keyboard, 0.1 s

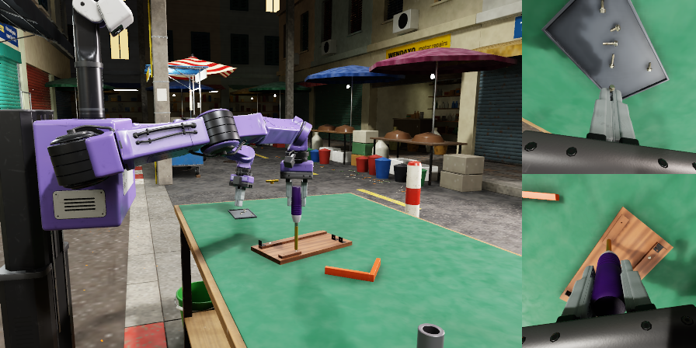R 106 265 1173, 0 100 1, -99 0 16, 32. L -98 387 1677, -14 96 -24, 87 0 -49, 2. Base. Camera 1203, 0 15 99, 100 0 0

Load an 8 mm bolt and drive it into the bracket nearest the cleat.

R> d1 f1 x10 L> d8 r4 s16 i1 q7 j1 x2
